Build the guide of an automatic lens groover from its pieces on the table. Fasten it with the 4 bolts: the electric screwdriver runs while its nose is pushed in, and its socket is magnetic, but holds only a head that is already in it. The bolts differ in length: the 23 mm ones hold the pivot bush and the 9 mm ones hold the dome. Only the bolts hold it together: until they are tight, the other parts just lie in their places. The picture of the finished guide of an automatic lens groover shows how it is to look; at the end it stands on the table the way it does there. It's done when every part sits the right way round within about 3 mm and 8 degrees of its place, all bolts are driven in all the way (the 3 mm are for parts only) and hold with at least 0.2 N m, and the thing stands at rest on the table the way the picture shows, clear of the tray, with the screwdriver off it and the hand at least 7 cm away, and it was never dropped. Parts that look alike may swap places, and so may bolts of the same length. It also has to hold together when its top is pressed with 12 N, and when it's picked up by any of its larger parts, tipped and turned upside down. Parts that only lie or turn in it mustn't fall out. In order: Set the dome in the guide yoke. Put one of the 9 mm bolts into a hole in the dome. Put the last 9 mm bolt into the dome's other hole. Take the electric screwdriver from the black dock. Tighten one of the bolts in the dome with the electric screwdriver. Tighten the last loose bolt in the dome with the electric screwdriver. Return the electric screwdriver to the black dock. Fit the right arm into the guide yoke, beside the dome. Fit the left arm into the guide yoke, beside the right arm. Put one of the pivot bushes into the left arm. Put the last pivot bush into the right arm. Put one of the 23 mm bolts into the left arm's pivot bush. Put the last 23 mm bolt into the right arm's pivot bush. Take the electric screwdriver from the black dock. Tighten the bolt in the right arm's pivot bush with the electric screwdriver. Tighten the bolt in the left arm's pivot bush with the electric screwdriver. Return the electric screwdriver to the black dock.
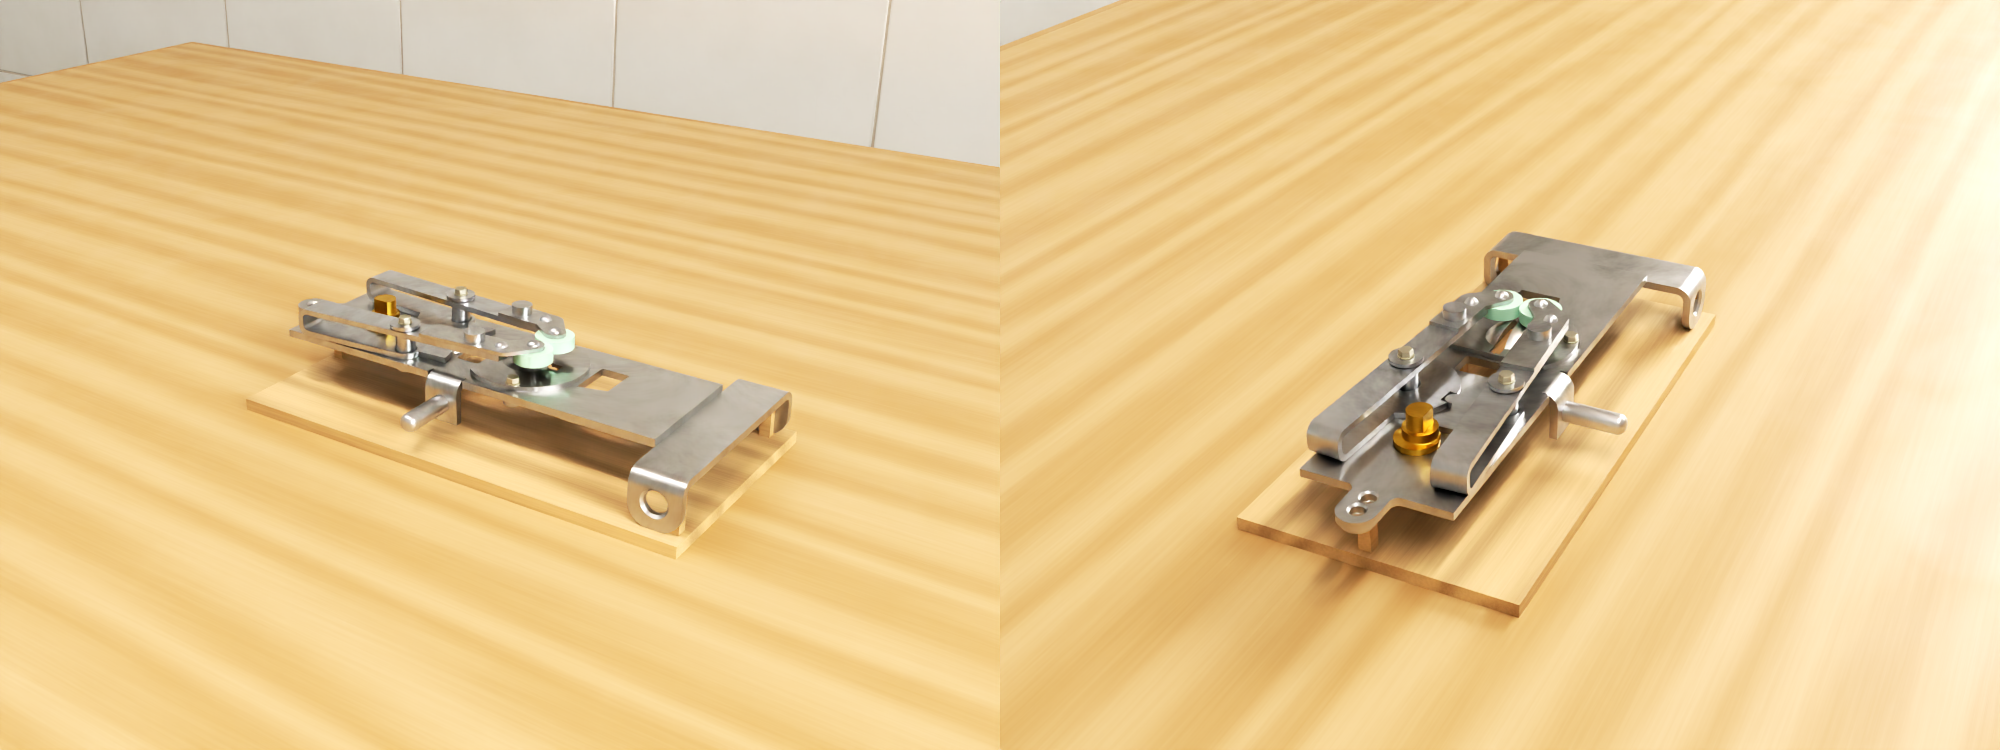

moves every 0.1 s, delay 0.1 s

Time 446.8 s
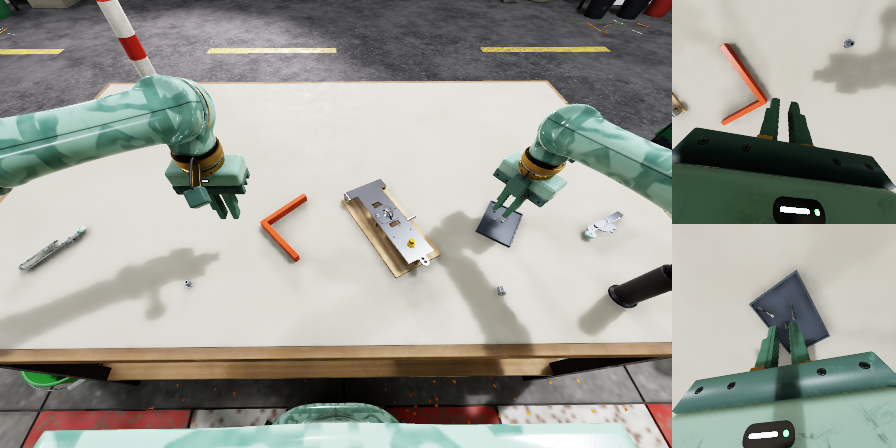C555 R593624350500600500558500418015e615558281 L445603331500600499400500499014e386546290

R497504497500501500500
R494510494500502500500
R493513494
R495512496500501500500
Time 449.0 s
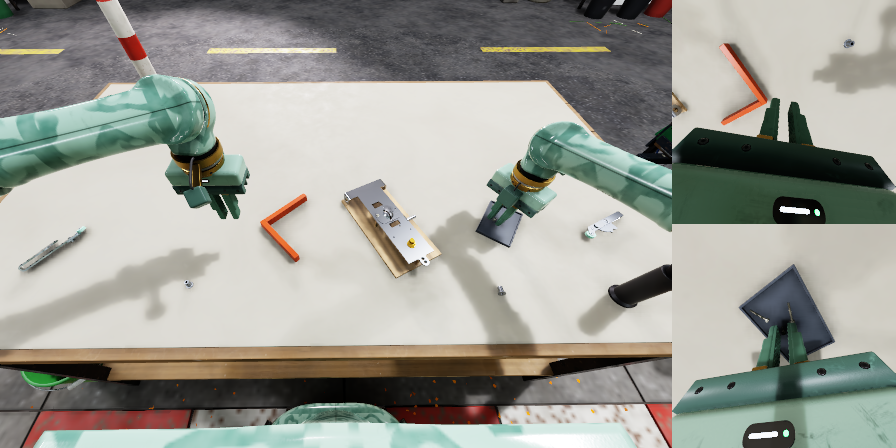C555 R593630349500600500555500417012e614560281 L445603331500600499400500499014e386546290

R503500502
R503499502
R503498502
R502500501
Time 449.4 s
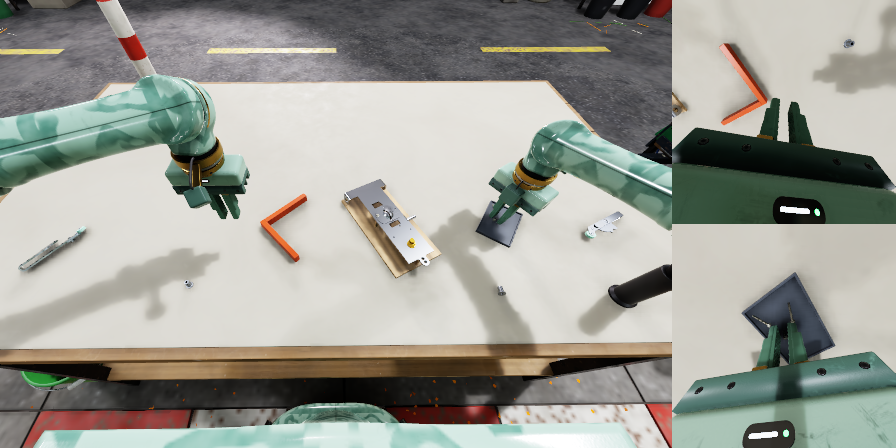C555 R594630350500600500556500417012e614560281 L445603331500600499400500499014e386546290

R501502501
R501503500
R501503499
R500499500
hold
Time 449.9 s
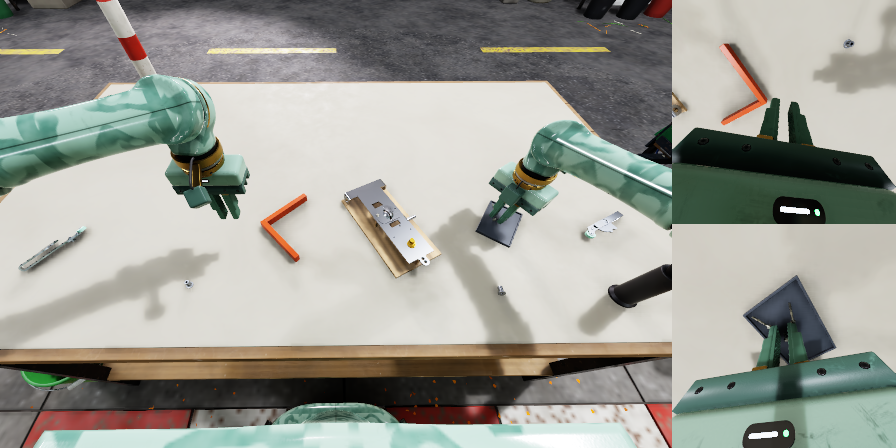C555 R594631350500600500556500417012e614561282 L445603331500600499400500499014e386546290

hold
R500500499
hold
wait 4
R501499499500500500488
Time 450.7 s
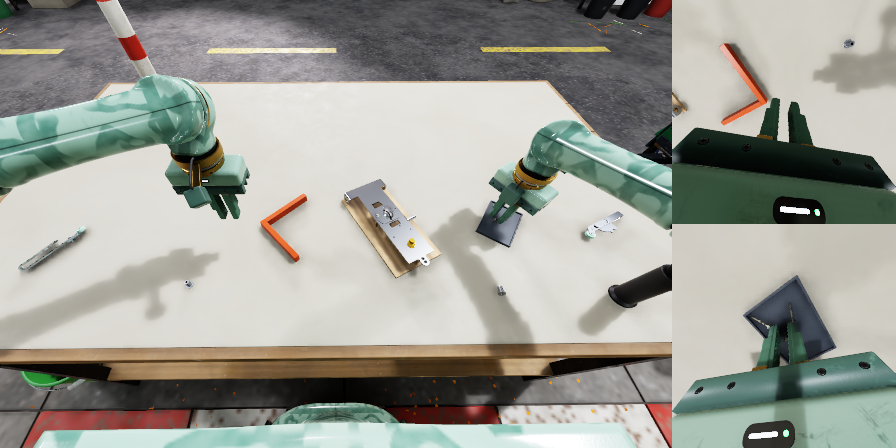C555 R594631350500600500556500417012e613561282 L445603331500600499400500499014e386546290

hold
hold
hold
hold
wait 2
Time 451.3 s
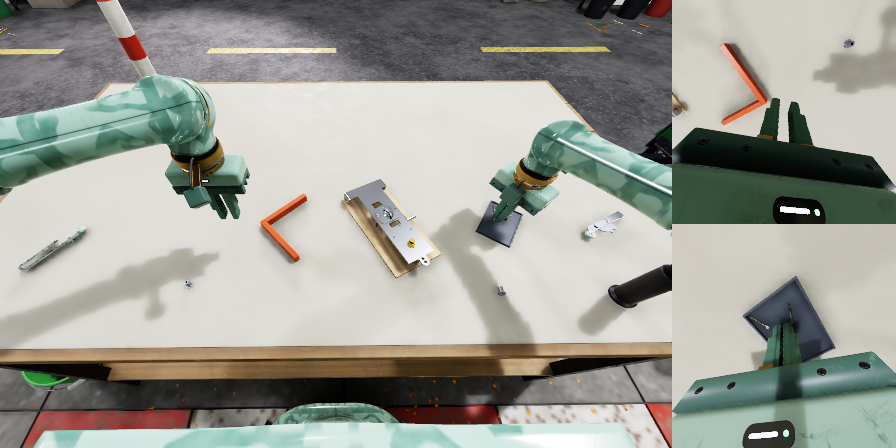C555 R594631350500600500556500417002e614561281 L445603331500600499400500499014e386546290

hold
hold
hold
R500500500
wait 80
R500499499
R499492499
R499482499
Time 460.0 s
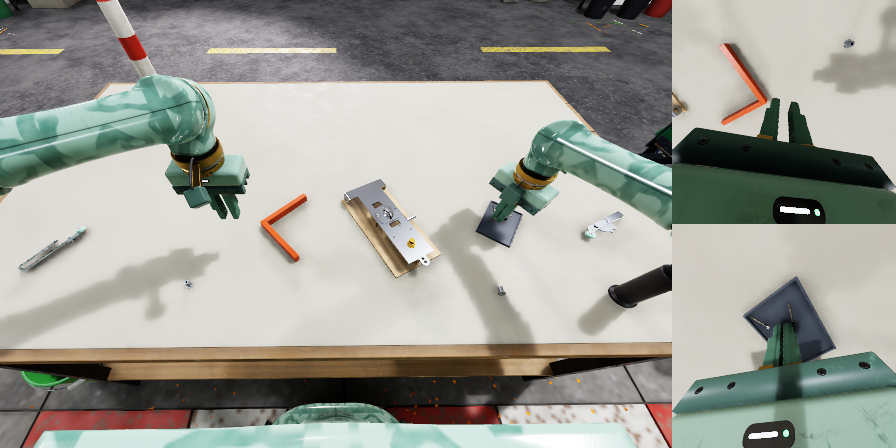C555 R594630350500600500556500417002e614560281 L445603331500600499400500499014e386546290

R500474499
R501469499
R501465499500500500500
R500462500
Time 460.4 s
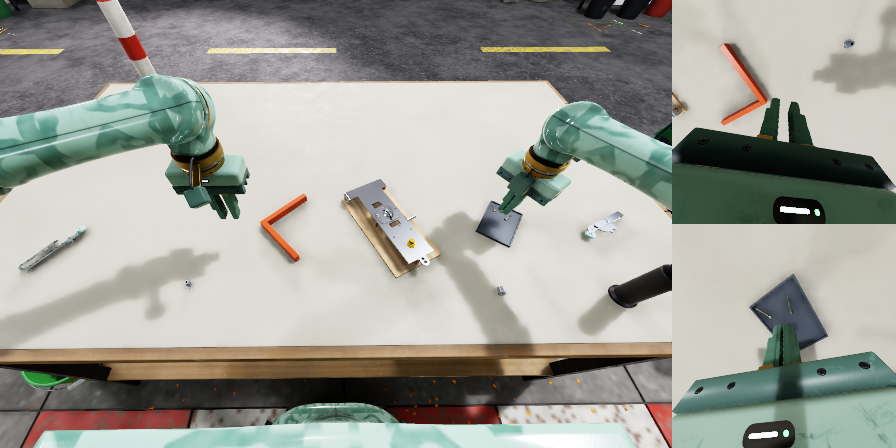C555 R595621350500600500556500417002e616556281 L445603331500600499400500499014e386546290

R501472501
R501486501
R500496500
hold
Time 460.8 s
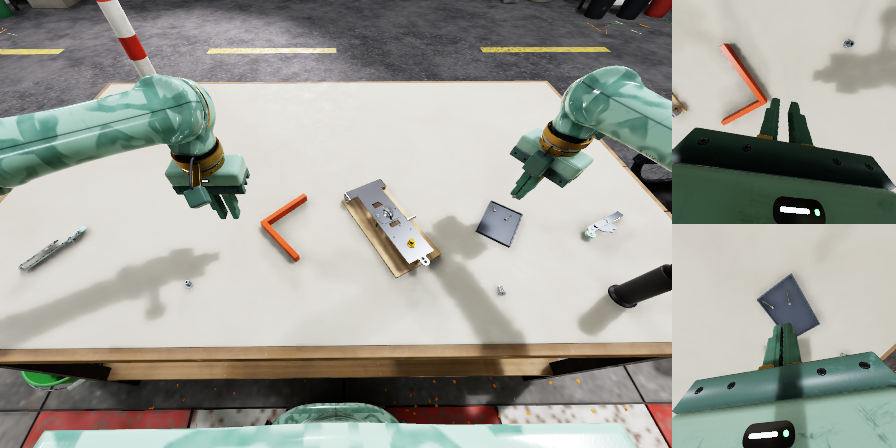C555 R595609350500600500556500417002e617552281 L445603331500600499400500499014e386546290

hold
hold
hold
hold
hold
R500499500
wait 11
B500497500
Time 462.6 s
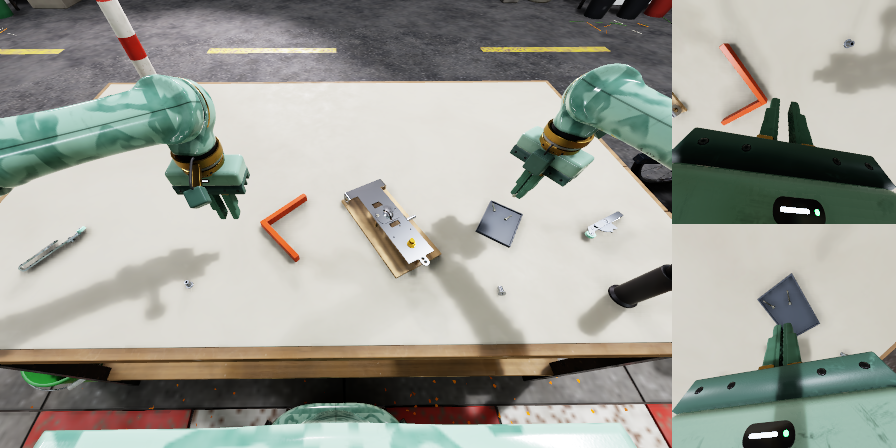C555 R595609350500600500556500417002e617552281 L445603331500600499400500499014e386546290

B500491500
B500485500
B500479500
B500473501
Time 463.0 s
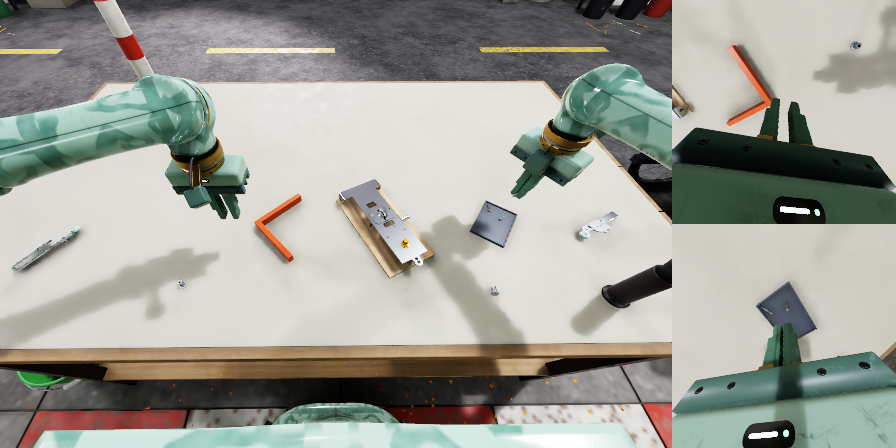C555 R595609350500600500556500417002e616552281 L445603331500600499400500499014e385546290

B500467501
B500462500
B500457500
B500452501
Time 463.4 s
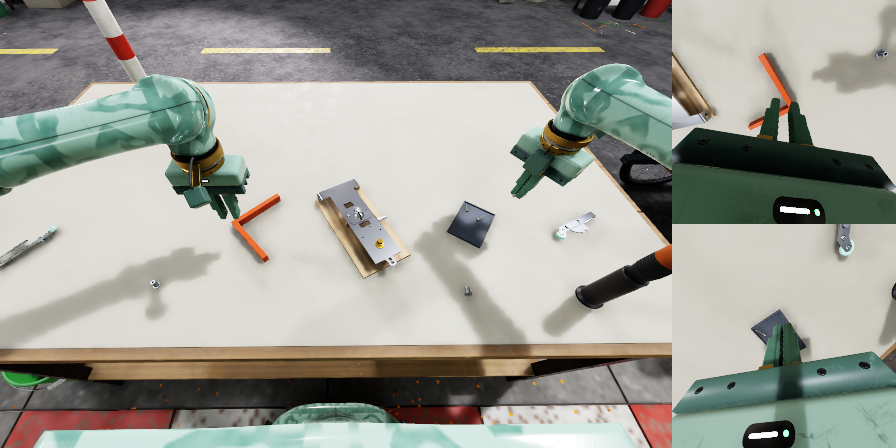C555 R595609350500600500556500417002e617552281 L445603331500600499400500499014e386546290

B500448501
B500444501
B500442501
B501439501
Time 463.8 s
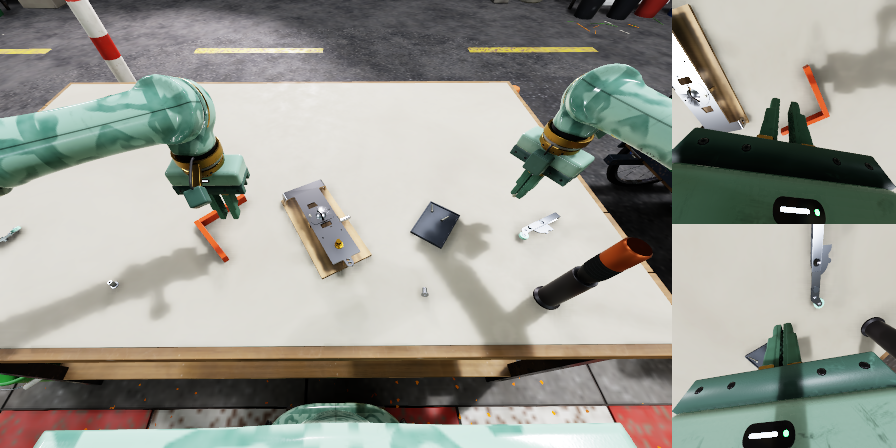C555 R595609350500600500556500417002e617552281 L445604331500600499400500499014e386546290

B501438500
B500436500
B500435501
B500436501
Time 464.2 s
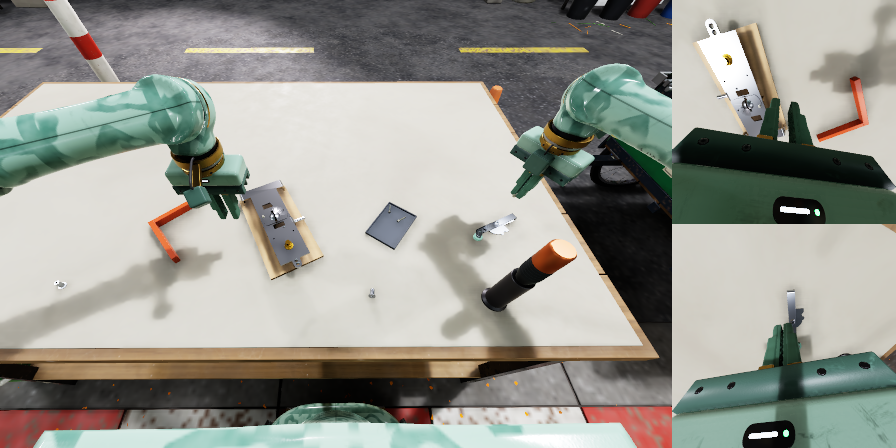C555 R595609350500600500556500417002e617552281 L445603331500600499400500499014e386546290

B500435501
B500438501
B500440501
B500443500
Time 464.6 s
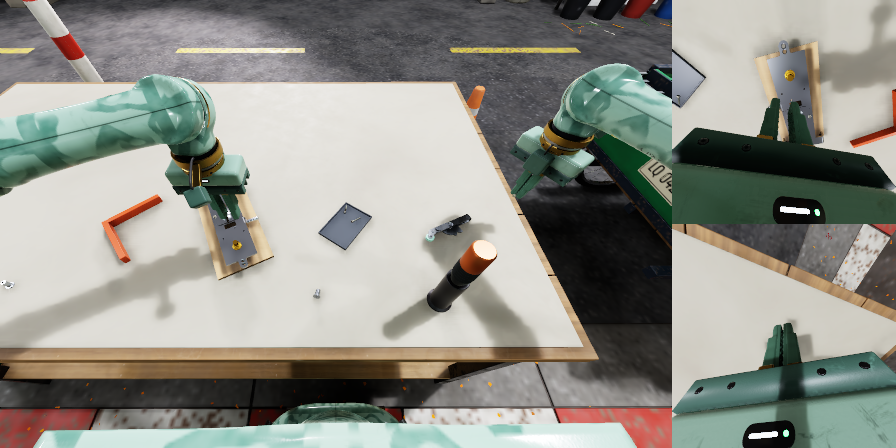C555 R595609350500600500556500417002e614552281 L445603331500600499400500499014e383546290

B500445501
B500448501
B500452500
B500457500
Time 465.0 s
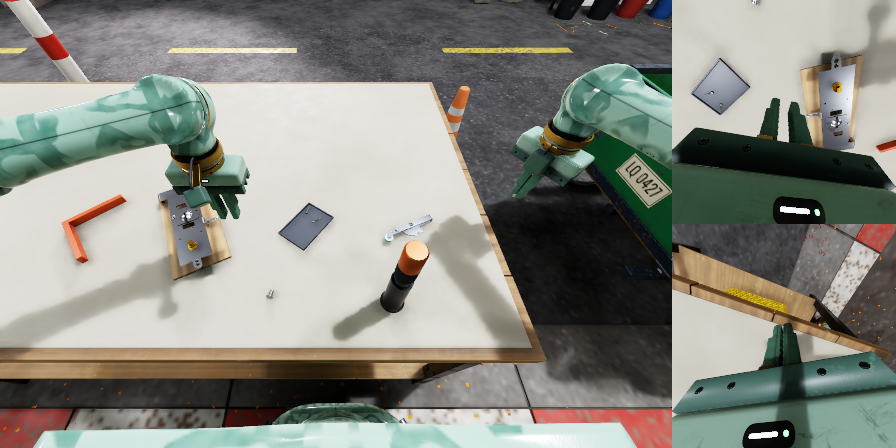C555 R595609350500600500556500417002e614552281 L445603331500600499400500499014e383546290

B500463501
B501467501
B501474500
B500480500
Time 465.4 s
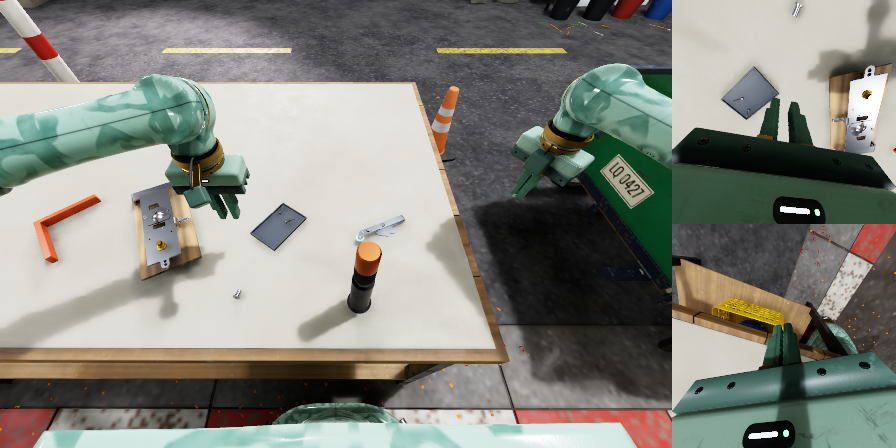C555 R595609350500600500556500417002e617552281 L445603331499600499400499499014e386546290

B500486500
B500492500
hold
hold
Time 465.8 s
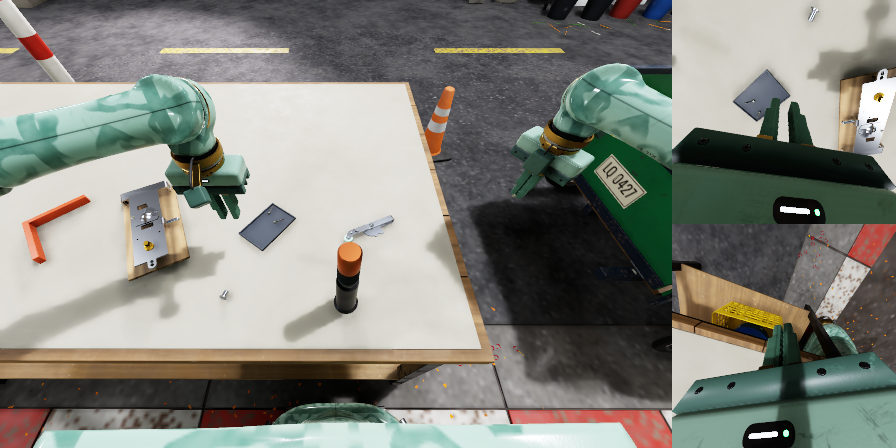C555 R595609350500600500556500417002e617552281 L445603331500600499400500499014e386546290

hold
hold
hold
hold
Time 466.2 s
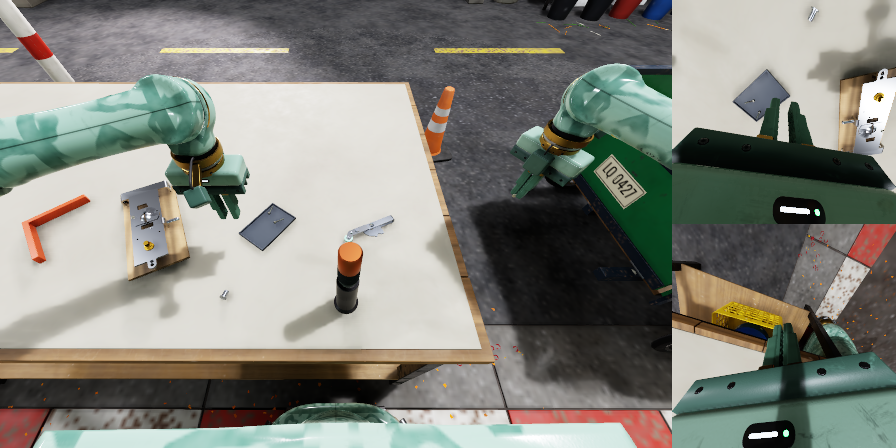C555 R595609350500600500556500417002e617552281 L445603331500600499400500499014e386546290

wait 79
R492500498499501502500 L505498499499495499500
R472501496497502506500 L516495499497481496500
R456502494495503510500 L526493499495469494500
R451502492493504512500 L530492499494465494500
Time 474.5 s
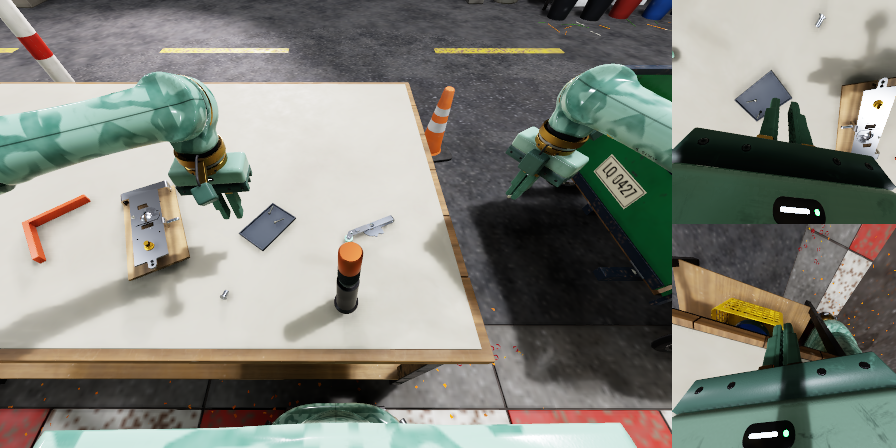C555 R587609349494600497554501416002e615552283 L450602331504600497402503480014e389545292

R452501491493504513500 L531492499494465494500
R451500490494504513500 L532493498495465493500
R450500489494504512500 L532493498495465493500
R450500490493503512500 L531492500494465493500
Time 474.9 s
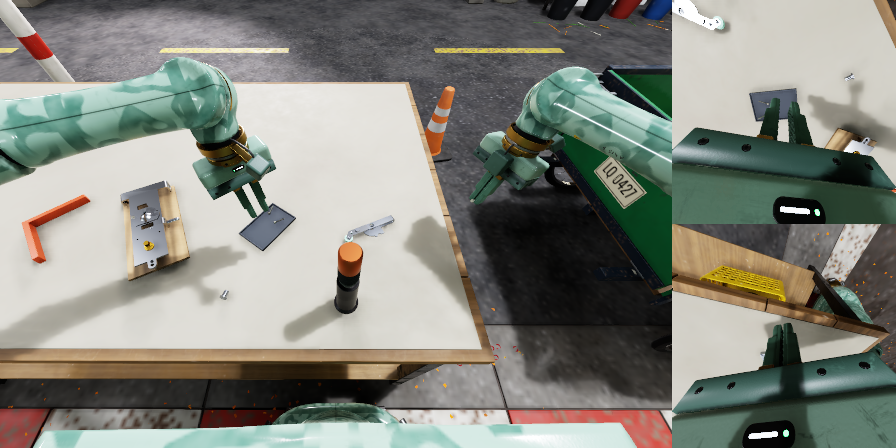C555 R566610345476596489548502412002e611555287 L463599331516598493426507433014e394543296

R452500492493503513500 L531492502494465493500
R454500493494504513500 L530492502495465493500
R455500492494504512500 L530491501495465493500
R454499491494504512500 L530491501495465493500
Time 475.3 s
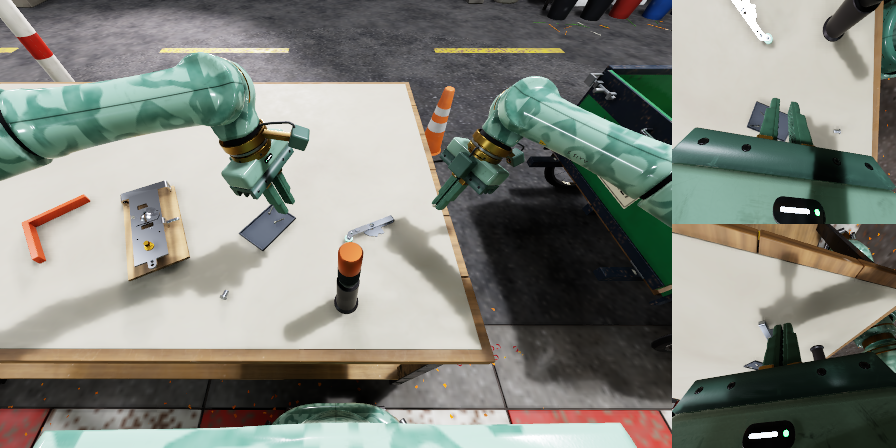C555 R545610342459589481543501410002e605559290 L477596331528596497471505405014e398541299

R452499491493504512500 L530493502494465493500
R452498494494504513500 L528496502494465492500
R452498495494504513500 L524500502496470494500
R452498494494504512500 L519505501498482496500
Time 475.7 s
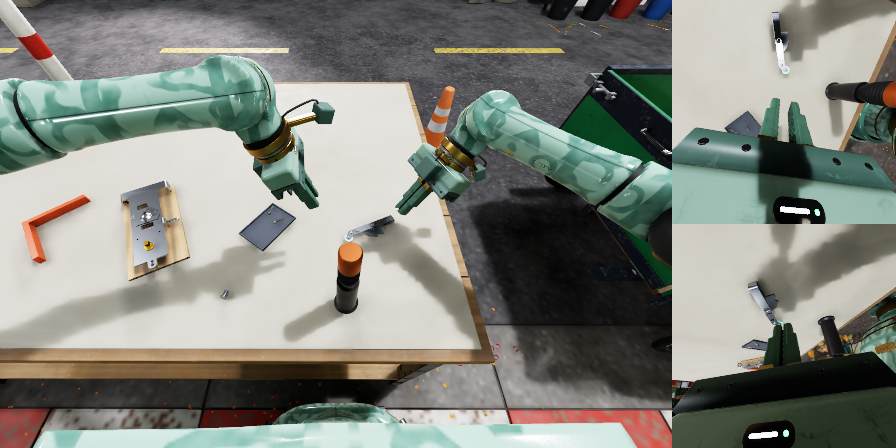C555 R525610339442578476538499408002e598564293 L489594333537593506522497402014e403539301

R452499492494504512500 L514510501
R452499493494504512500 L510514502
R459500494495504511500 L507513501
R473500496497503507500 L504508500500500500500
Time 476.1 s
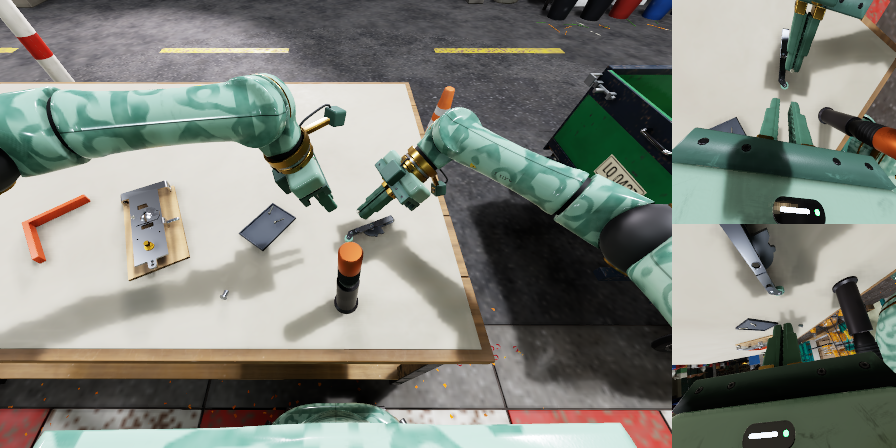C555 R504610336428564472533496406002e589571295 L495599333539592508532495405014e406543303

R489499498 L501503499
R497499499500500501500 L500501499
hold
R500500499
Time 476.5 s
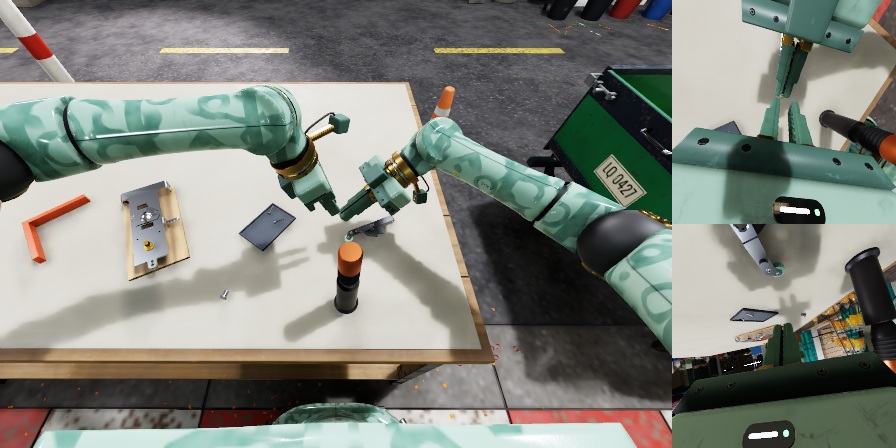C555 R499610335425560472532496405002e588572295 L496600333539592508532495405014e407543303

hold
hold
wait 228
L502503501
L504509502
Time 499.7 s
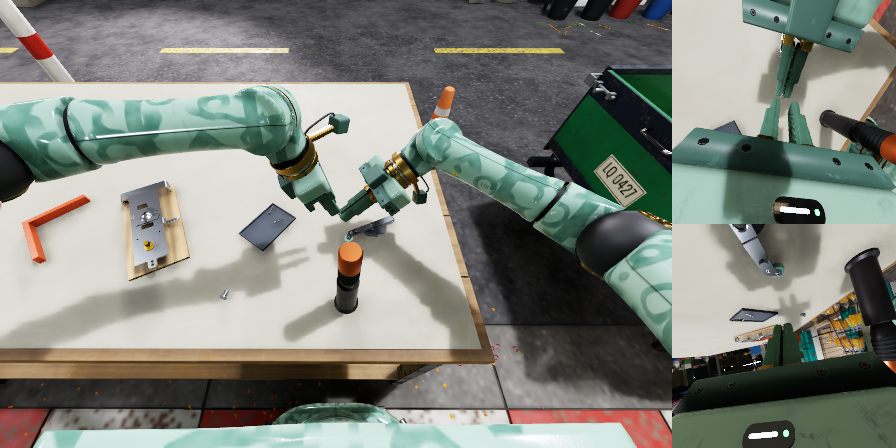C555 R499610335425560472532496405002e588572295 L496601334539592508532495405014e407544303

L504511502501500499500
L504510502
L503508502
L502506501
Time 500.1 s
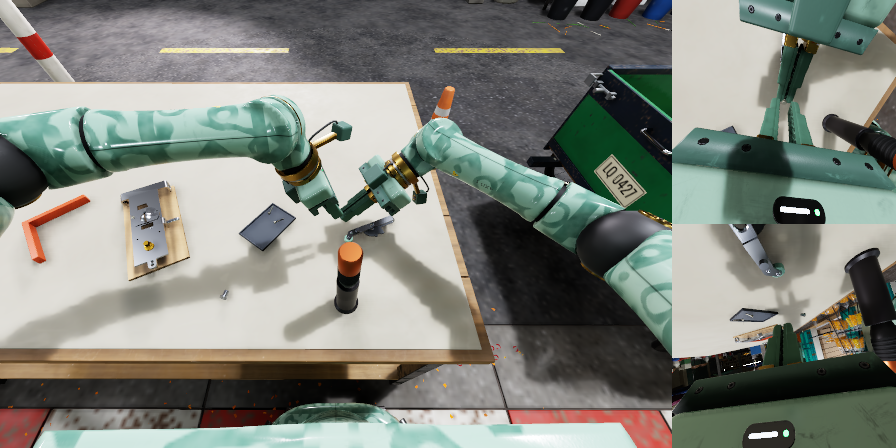C555 R499610335425560472532496405002e588572295 L497605335539591509532496405014e409547303

L501504500
hold
hold
hold
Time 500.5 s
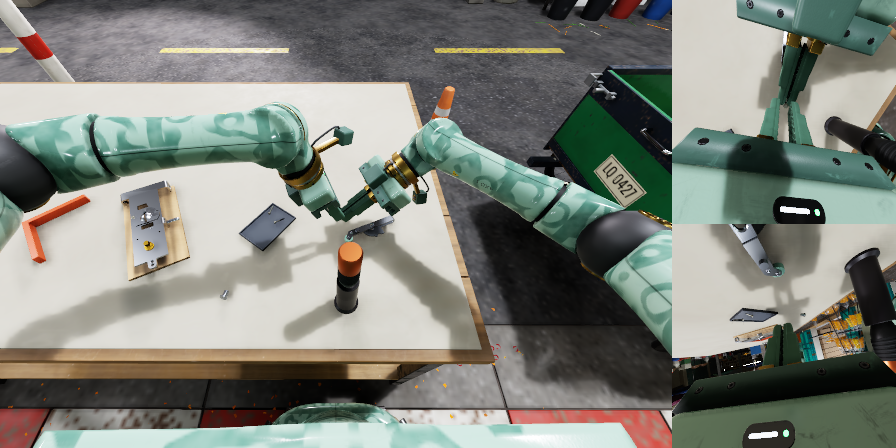C555 R499610335425560472532496405002e588572295 L498607335539591509532496405014e409548303

hold
hold
hold
hold
hold
L500499499
hold
L500499499
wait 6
L500499499500500500486
hold
hold
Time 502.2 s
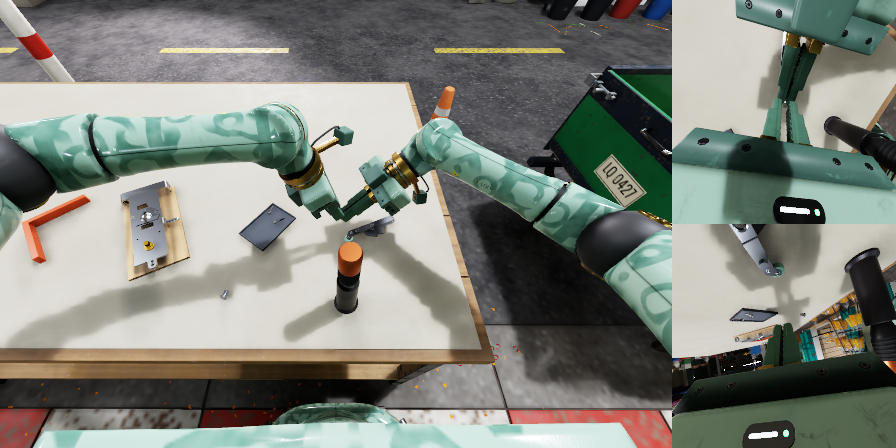C555 R499610335425560472532496405002e588572295 L498606335540591509532496405005e409548303

L500500500
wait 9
R500499499500500500515
R500499499500500500512
hold
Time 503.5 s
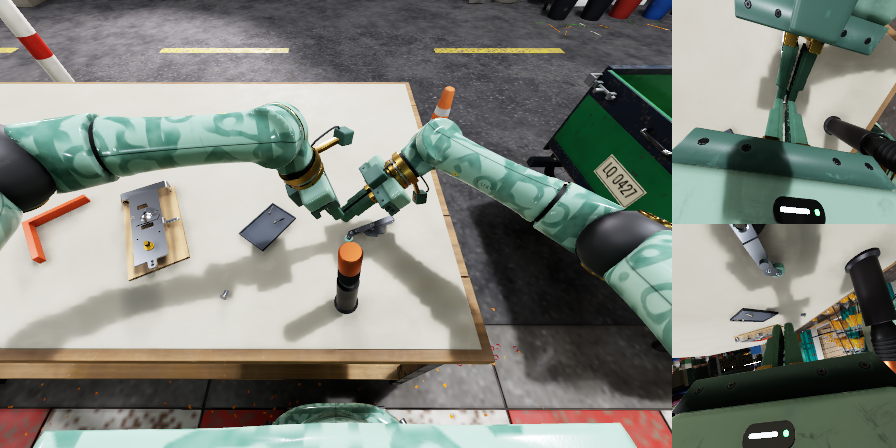C555 R499610335425560472532496405017e588572295 L498607335539591509532496405005e409548303

hold
hold
hold
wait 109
R501499500 L498497500
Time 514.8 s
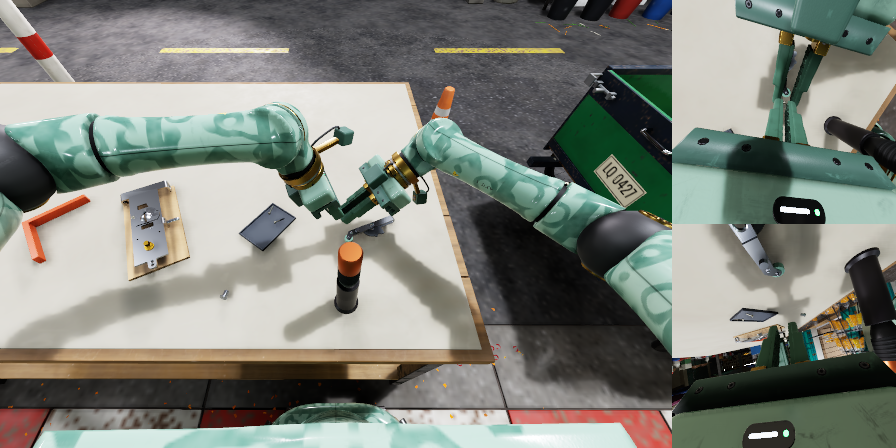C555 R499610335425560472532496405014e588572295 L498607335539591509532496405005e409548303

R504496501 L492491500499497500500
R508493502 L482486501498491500500e486485496
R510492503 L468490504494478501500
R510492503 L458498505490466501500
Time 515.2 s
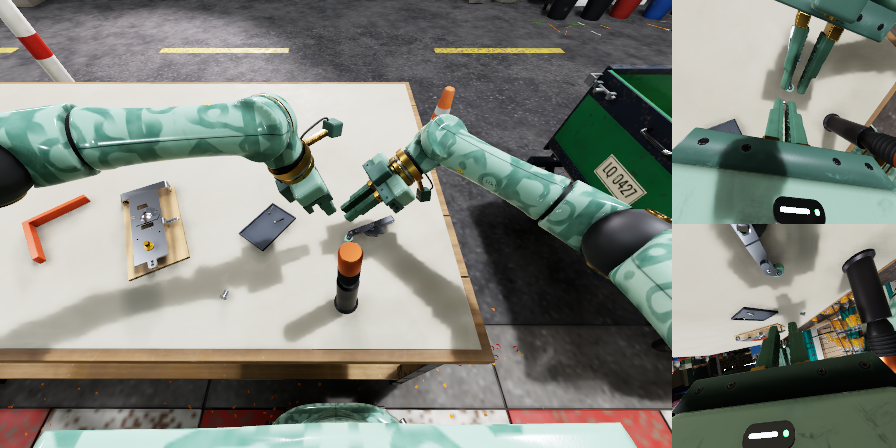C555 R502608336425560472532496405014e589571295 L490603336537592512547492412005e403543301

R511492502 L454503505488460501500
R512493501501499499500 L453503506488459501500
R514495499504496496500 L452504506488460502500
R516497498507492492500 L450504508488459502500
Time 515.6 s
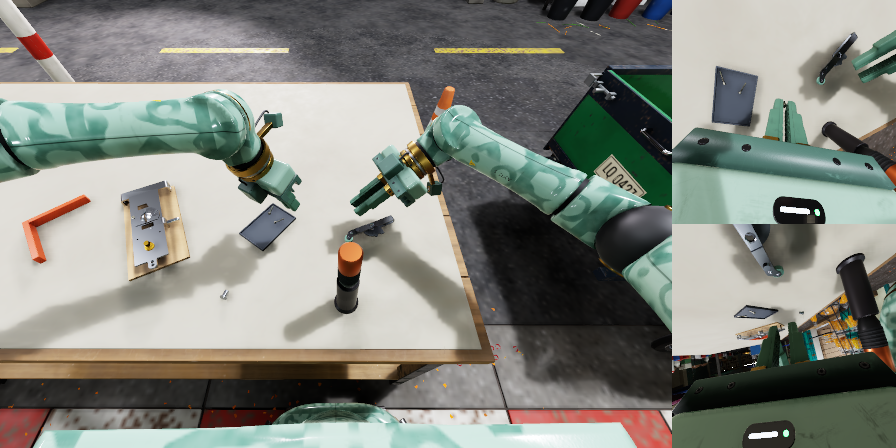C555 R506605337426561472533497406014e592569295 L472604338529594515584482449005e395540297

R518499497508490490500 L452502508489459502500
R520500496509490489500 L453501507489460502500
R521500495509490489500 L455503506489460501500
R520499496509490489500 L456504506490460501500
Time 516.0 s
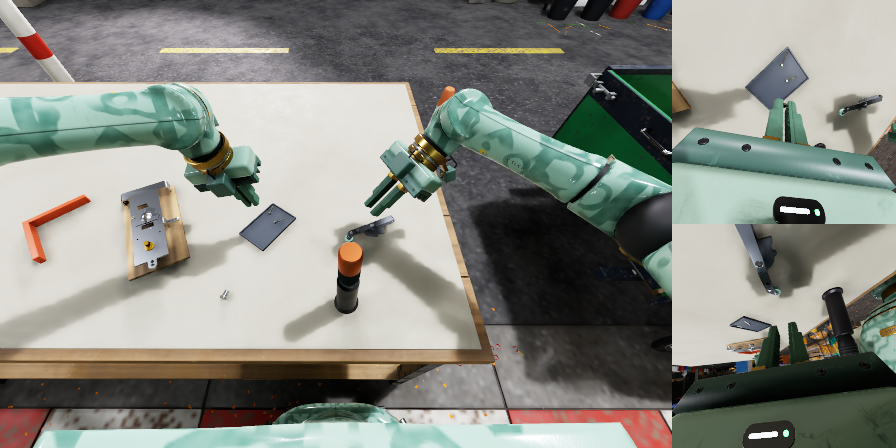C555 R515605336440575472546503411014e594564296 L452605341519597513598480510005e387536291

R520500497509489489500 L455503507491458501500
R520499497509489490500 L453501507493458501500
R521499496509490490500 L451502506495458501500e488492488
R522499496509490489500 L451503506495458501500
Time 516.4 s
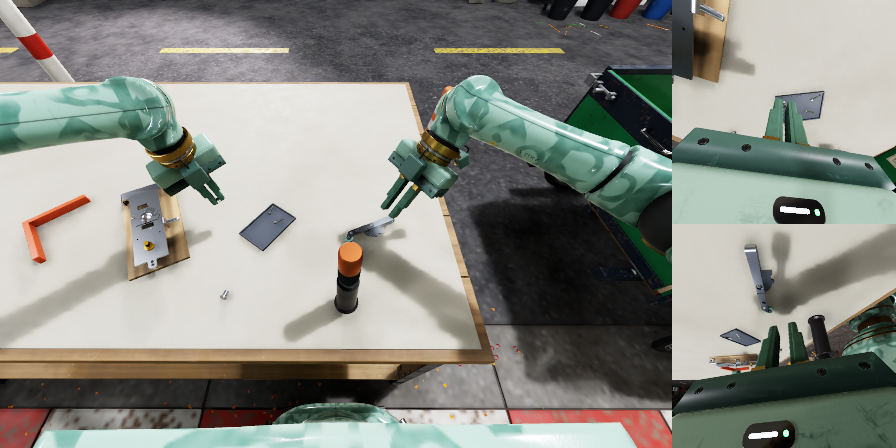C555 R525605334459588476561507421014e598558296 L429607344510599510567486573005e380533285

R522500497509490489500 L452504506495458501500
R522500498509489489500 L454505505495458501500
R522499497509489489500 L453505504495458501500
R520498496509490490500 L453503504495458501500
